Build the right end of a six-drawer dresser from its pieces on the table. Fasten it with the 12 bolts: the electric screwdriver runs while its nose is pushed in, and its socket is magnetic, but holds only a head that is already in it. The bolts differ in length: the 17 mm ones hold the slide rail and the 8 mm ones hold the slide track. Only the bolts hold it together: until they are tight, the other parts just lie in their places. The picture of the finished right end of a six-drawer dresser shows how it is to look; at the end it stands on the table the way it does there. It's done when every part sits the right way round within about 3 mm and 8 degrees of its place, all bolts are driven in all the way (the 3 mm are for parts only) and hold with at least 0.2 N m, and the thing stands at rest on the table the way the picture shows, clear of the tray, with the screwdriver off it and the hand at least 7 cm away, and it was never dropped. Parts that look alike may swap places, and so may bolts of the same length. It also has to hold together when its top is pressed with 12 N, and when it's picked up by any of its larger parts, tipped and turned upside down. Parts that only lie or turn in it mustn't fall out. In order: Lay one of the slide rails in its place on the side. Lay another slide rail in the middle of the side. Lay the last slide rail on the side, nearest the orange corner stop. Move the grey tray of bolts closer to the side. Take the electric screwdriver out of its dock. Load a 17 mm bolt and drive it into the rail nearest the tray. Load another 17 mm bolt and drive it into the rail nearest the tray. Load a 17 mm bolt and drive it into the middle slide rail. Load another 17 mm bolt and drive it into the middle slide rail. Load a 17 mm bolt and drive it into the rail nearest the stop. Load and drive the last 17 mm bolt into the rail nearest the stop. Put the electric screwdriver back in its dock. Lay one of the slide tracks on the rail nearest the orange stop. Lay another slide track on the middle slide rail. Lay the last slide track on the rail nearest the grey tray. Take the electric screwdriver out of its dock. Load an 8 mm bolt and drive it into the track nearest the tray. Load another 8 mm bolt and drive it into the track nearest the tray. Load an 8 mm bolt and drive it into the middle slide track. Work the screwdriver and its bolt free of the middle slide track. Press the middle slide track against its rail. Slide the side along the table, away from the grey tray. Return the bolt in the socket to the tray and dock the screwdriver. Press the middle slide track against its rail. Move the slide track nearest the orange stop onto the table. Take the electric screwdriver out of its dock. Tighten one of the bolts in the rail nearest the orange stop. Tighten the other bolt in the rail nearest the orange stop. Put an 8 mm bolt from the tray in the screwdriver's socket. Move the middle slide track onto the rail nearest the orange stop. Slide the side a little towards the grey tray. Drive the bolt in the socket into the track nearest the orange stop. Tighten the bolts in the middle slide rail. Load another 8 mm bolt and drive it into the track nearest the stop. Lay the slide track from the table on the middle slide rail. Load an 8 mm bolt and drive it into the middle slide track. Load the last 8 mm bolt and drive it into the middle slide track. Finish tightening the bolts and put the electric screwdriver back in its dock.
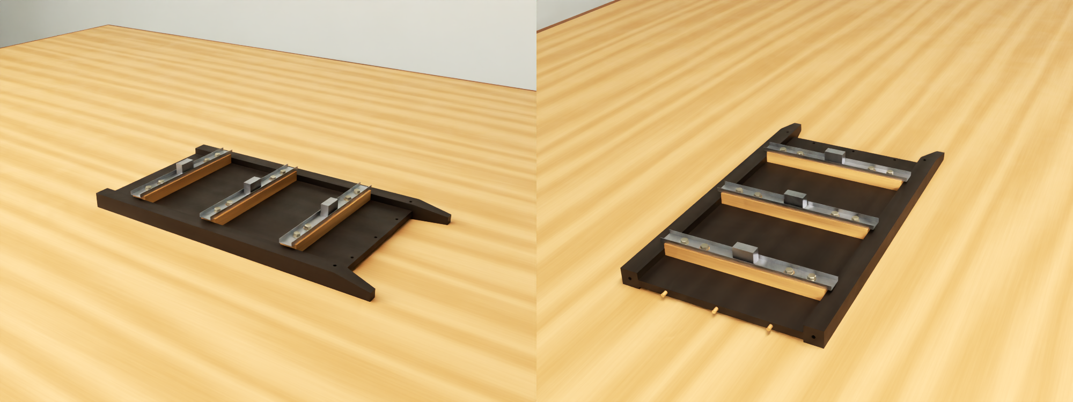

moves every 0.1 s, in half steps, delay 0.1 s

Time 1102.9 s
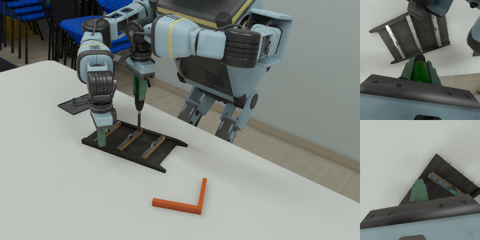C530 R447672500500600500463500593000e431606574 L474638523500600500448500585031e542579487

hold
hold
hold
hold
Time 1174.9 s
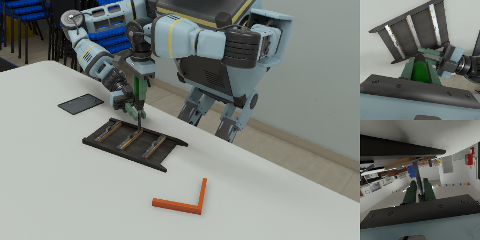C530 R475657523552521417585500553019e400613621 L474638524500600501448499585031e542579487

hold
R500500500500500500481
hold
hold
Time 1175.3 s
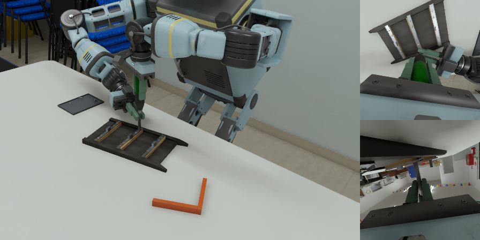C530 R475657523551521417585499552010e400613620 L474638524500600501448499585031e542579487

hold
hold
hold
R500500500
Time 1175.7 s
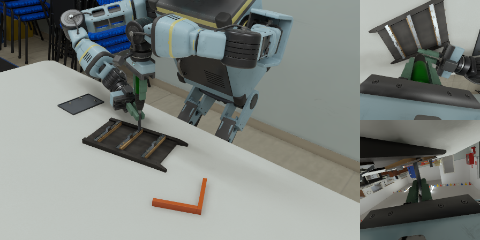C530 R475657523552521417585498552009e400613620 L474638524500600501448499585031e542579487

R503498500497494502500
R503498500497490502500
R503498500498488501500
R516494498497486500500
